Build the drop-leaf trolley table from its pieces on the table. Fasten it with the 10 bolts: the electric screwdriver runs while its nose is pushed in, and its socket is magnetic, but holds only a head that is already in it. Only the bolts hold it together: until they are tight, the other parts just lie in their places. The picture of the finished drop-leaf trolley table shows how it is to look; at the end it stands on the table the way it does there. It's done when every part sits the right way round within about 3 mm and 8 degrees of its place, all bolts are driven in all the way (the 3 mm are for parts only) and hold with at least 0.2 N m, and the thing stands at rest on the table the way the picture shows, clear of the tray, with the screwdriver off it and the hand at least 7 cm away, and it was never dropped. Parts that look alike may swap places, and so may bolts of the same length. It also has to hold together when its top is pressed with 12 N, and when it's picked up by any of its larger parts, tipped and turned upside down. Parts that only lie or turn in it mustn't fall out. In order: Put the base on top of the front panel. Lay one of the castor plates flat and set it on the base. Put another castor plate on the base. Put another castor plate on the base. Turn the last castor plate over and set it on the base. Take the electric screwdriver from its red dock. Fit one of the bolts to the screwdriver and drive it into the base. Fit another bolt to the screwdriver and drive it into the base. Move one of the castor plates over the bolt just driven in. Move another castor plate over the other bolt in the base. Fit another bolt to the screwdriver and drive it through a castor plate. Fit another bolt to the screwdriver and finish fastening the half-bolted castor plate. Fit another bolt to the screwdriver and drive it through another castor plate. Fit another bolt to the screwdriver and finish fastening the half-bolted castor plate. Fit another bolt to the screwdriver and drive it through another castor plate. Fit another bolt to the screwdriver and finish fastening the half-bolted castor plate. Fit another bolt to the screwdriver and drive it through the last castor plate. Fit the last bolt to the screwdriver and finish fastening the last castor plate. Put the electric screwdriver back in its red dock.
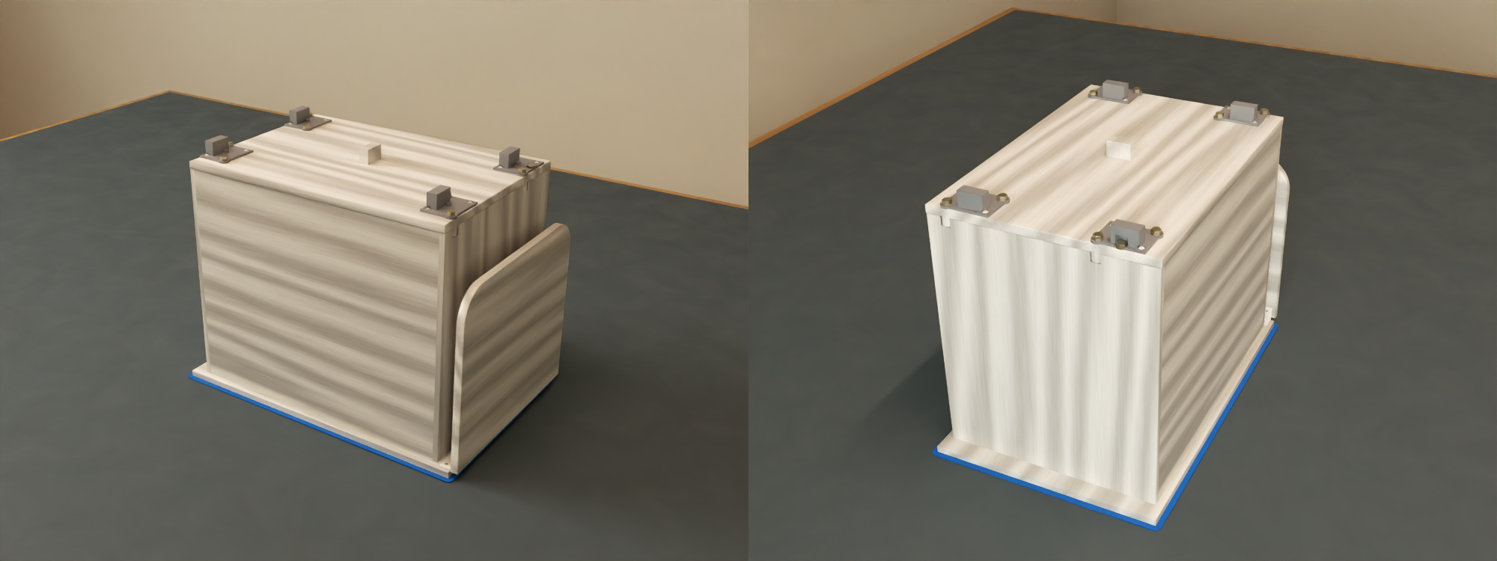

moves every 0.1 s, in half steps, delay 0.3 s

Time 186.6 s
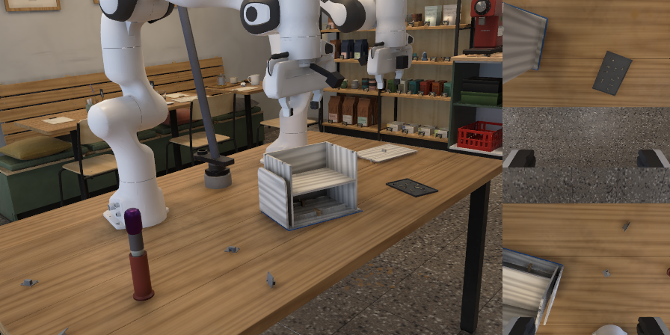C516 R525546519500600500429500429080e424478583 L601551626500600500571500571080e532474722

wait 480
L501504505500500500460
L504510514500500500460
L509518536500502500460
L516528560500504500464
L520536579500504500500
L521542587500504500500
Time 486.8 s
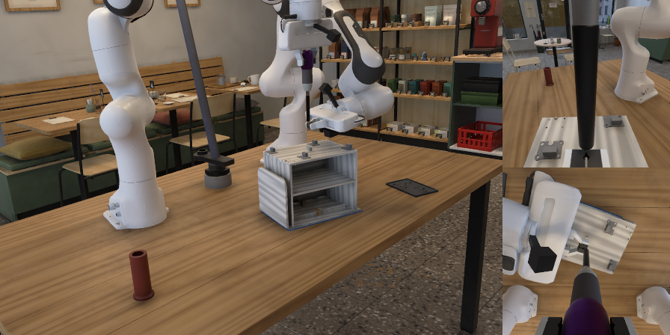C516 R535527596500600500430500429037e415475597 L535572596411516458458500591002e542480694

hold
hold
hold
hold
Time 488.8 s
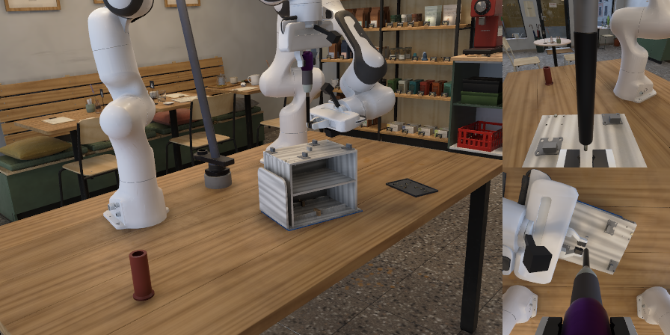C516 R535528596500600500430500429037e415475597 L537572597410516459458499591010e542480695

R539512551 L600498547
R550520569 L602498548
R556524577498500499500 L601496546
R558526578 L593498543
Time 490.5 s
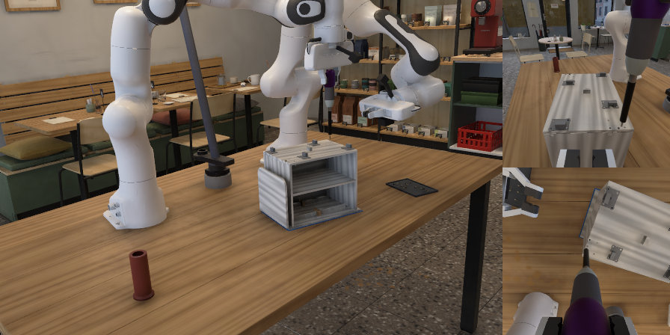C516 R555544622500600499430500429037e437481600 L581570617410516459458500591010e555485691

hold
hold
hold
hold
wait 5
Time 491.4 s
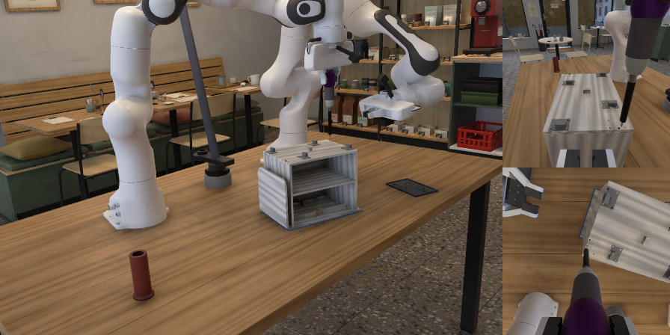C516 R555544622500600499430500429037e436481600 L581570617410516459458500591010e555485691

hold
hold
hold
hold
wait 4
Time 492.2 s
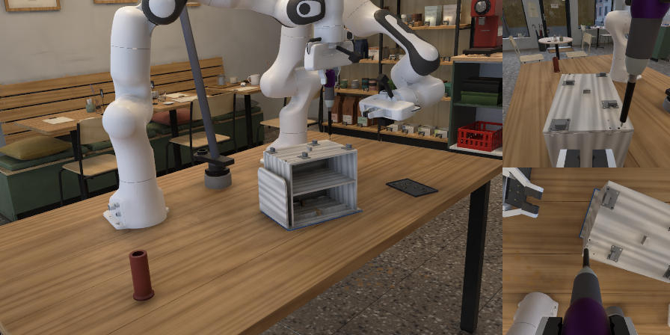C516 R555544622500600499430500429037e436481600 L581570617410516459458500591010e555485691

hold
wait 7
R501500498
R503506495
R503510495
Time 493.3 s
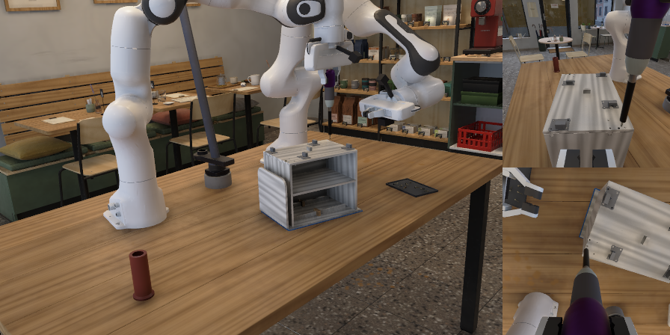C516 R555544622500600499430500429037e436481600 L581570617410516459458500591010e555485691

R502508497
R500504500
R498504499
hold
R501506498
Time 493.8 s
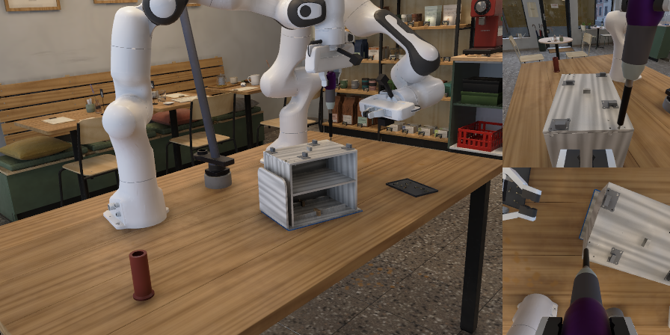C516 R555546621500600499430500429037e437481600 L581570617410516459458500591010e555485691

hold
hold
R500506500
hold
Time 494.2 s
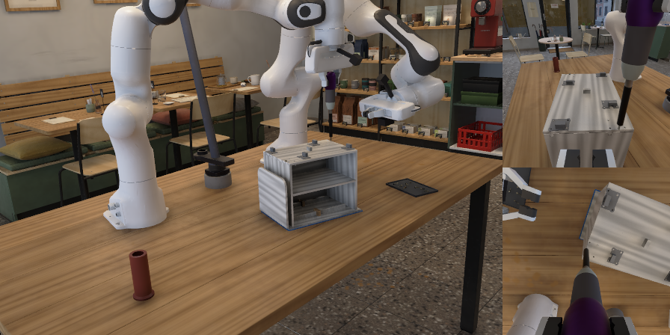C516 R555546621500600499430500429037e437481600 L581570617410516459458500591010e555485691

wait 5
R500502500
R500498500
R498498499
hold
R499500497
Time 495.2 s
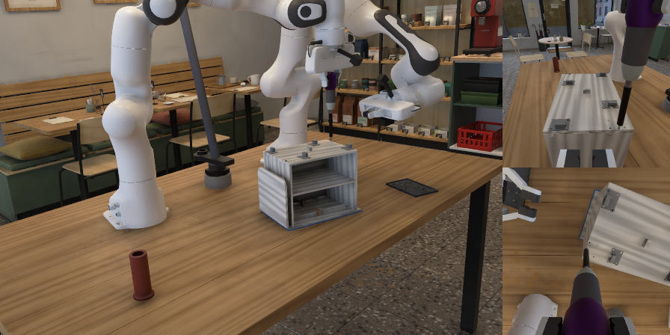C516 R555546621500600499430500429037e437481600 L581570617410516459458500591010e555485691

R499502497
R498504499
R499506502
hold
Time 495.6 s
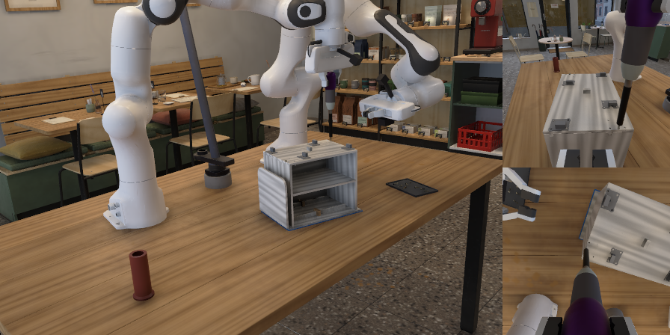C516 R555546620500600499430500429037e437481600 L581570617410516459458500591010e555485691

R500506500
hold
hold
hold
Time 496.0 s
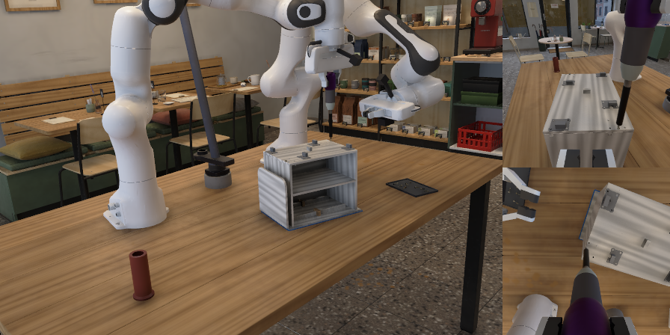C516 R555546620500600499430500429037e437481600 L581570617410516459458500591010e555485691

hold
hold
hold
R500502500
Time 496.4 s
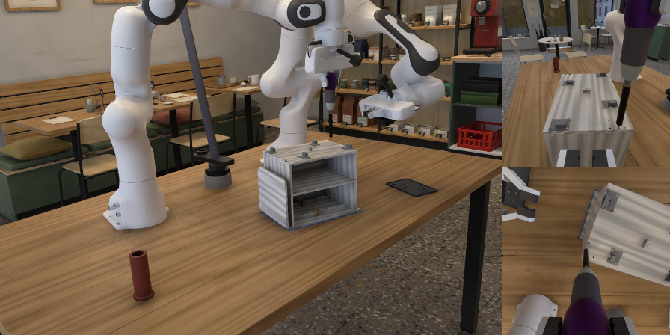C516 R555546620500600499430500429037e437481600 L581570617410516459458500591010e555485691

R499500502
R499498502
R497498501
hold
R498502499
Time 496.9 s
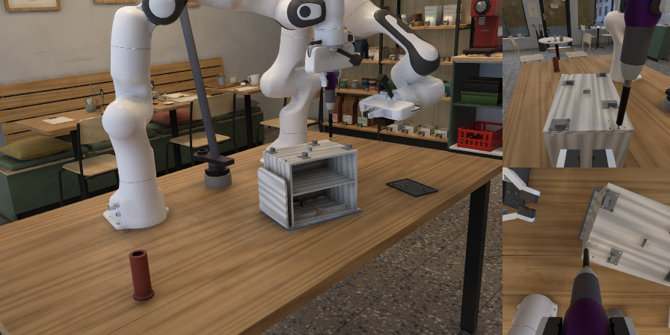C516 R555546620500600499430500429037e437481600 L581570617410516459458500591010e555485691

hold
R498504499
R500506500
hold
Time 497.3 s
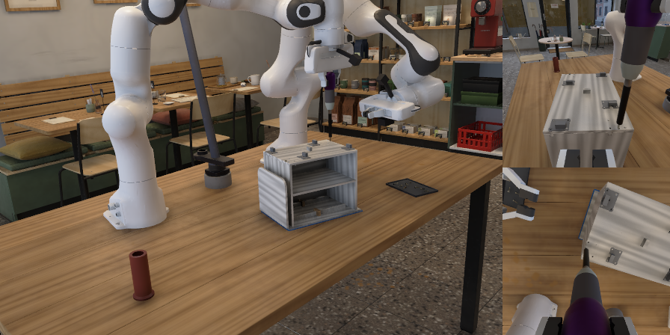C516 R555546620500600499430500429037e436481600 L581570617410516459458500591010e555485691

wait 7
R498500499
R498496499
R500496500
R502498501
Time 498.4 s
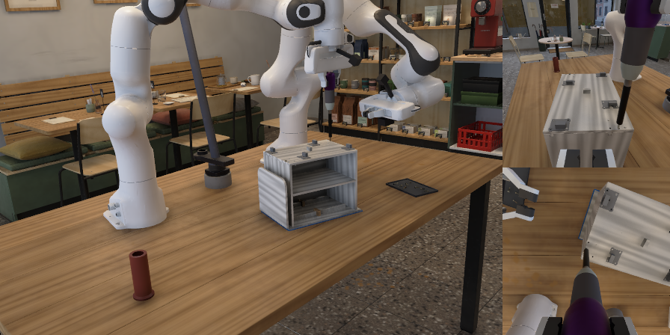C516 R555546620500600499430500429037e436481600 L581570617410516459458500591010e555485691

R501500503
R502502501
R500504500
R500506500
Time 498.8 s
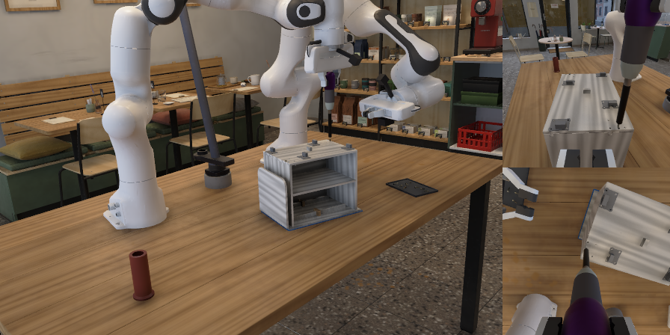C516 R554546620500600499430499429037e436481600 L581570617410516459458500591010e555485691

hold
hold
hold
hold
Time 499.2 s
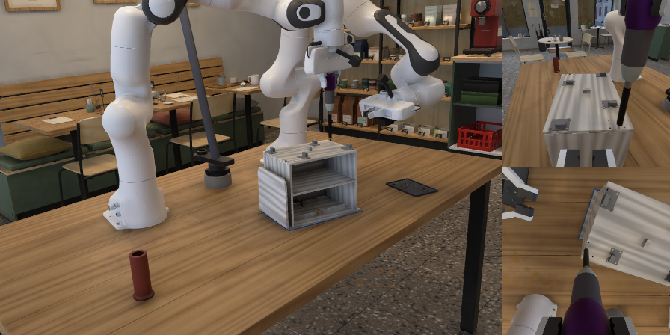C516 R555547620500600499430500429037e437481600 L581570617410516459458500591010e555485691

hold
hold
hold
hold
hold
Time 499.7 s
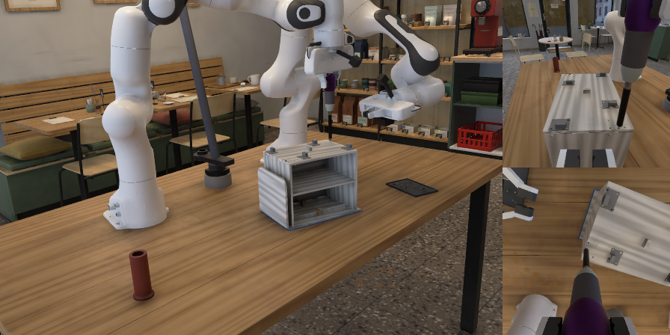C516 R555547621500600499430500429037e437481600 L581570617410516459458500591010e555485691

hold
R500500500
R499502497
R501502498
R502500501
R502500504
R499500506
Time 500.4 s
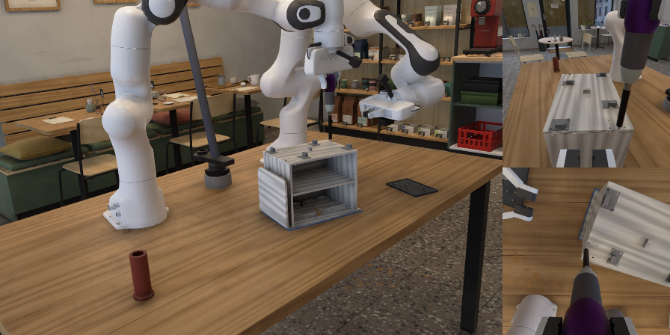C516 R555548620500600500430500429037e437481600 L581570617410516459458500591010e555485691

R496498502
R494498499
R494498494
R498500492
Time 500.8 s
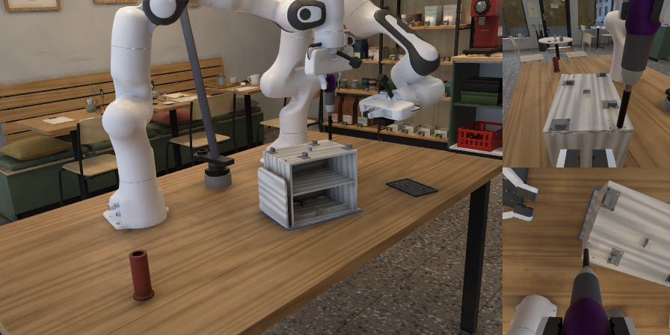C516 R555548621500600499430499429037e437481600 L581570617410516459458500591010e555485691

R502500492
R506500497
R506498501
R506498506
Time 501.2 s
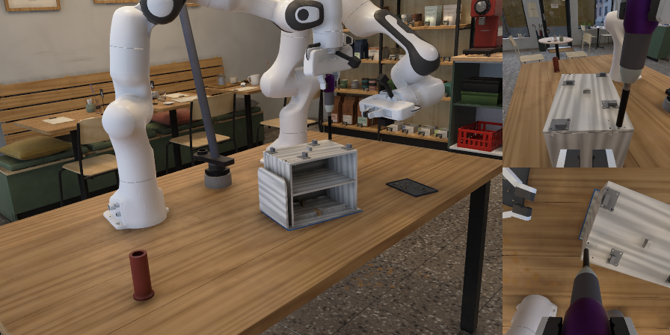C516 R554548620501600500430501429037e436480600 L581570617410516459458500591010e555485691

R502498508498500499500
R498500508
R494500506
R496500500
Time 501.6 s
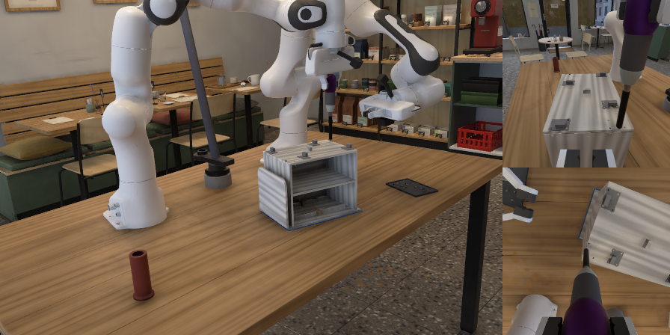C516 R555548620499600500430499429037e437481600 L581570617410516459458500591010e555485691

R498500496
R500500496
R501502498
R501504498
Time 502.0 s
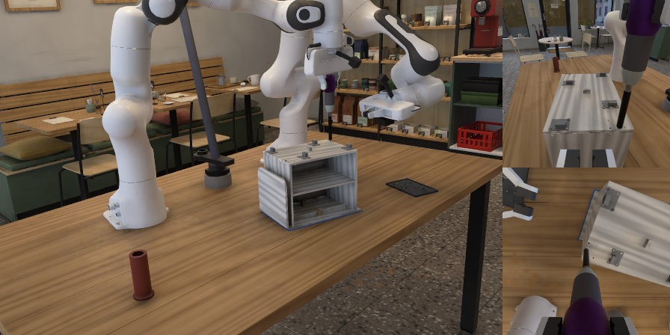C516 R554548621501600499430500429037e437481600 L581570617410516459458500591010e555485691

R501506498
R501508498
hold
R500508500
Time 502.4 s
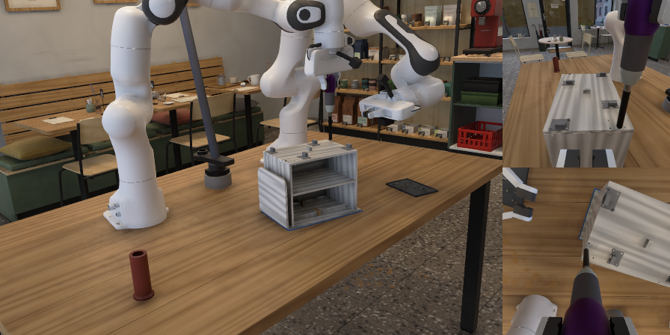C516 R555548621500600500430500429037e437481600 L581570617410516459458500591010e555485691

hold
hold
hold
R498508499
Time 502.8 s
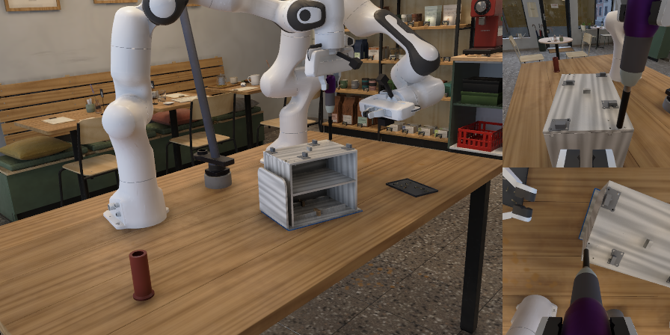C516 R555549620500600500430500429037e437481600 L581570617410516459458500591010e555485691

hold
hold
hold
hold
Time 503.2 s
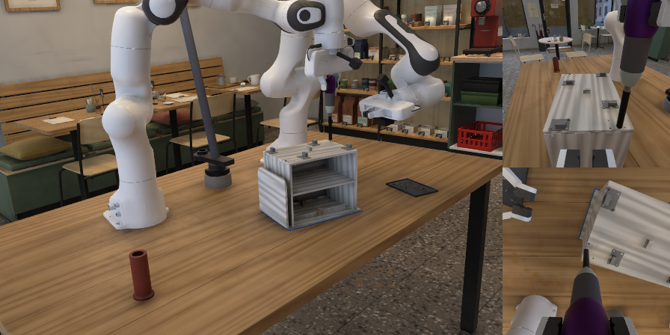C516 R555549621500600500430500429037e437481600 L581570617410516459458500591010e555485691

R499508497
hold
hold
R500506500
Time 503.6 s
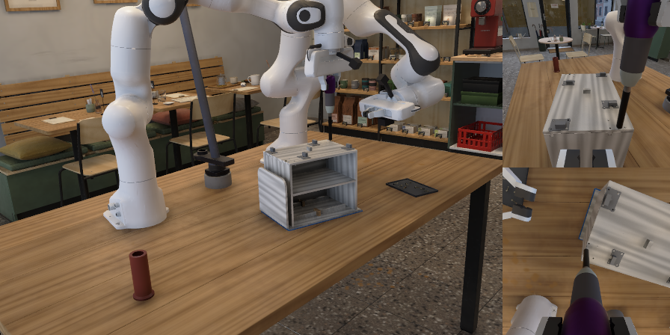C516 R555549620500600500430500429037e437481600 L581570617410516459458500591010e555485691

hold
hold
R498506499
hold
